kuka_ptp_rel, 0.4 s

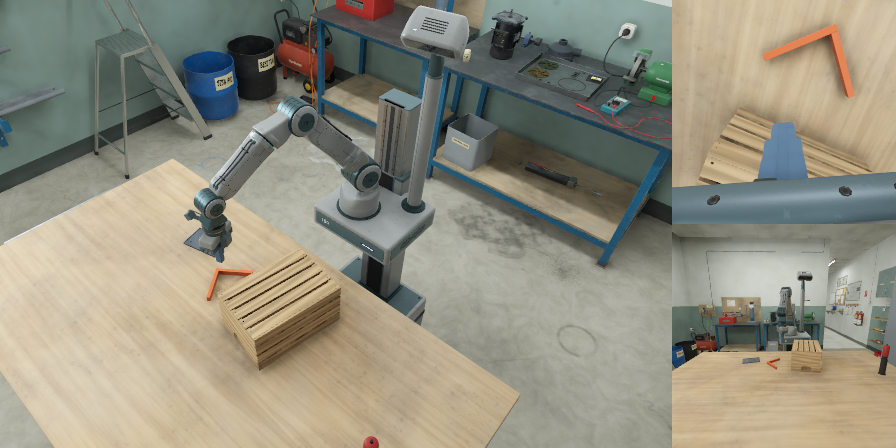R joints 17 34 8 89 -5 56 -118, 608 -115 205, 1 -1 -100, -94 -35 -1, 0. Torso joints 506. Base. Camera 1187 840 1351, -56 -47 -68, -66 75 2

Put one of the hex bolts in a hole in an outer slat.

PTP_REL {A1 -0.56, A2 -1.97, A3 -8.54, A4 3.09, A5 5.85, A6 -1.22, A7 19.37}
GRIP(18.0)
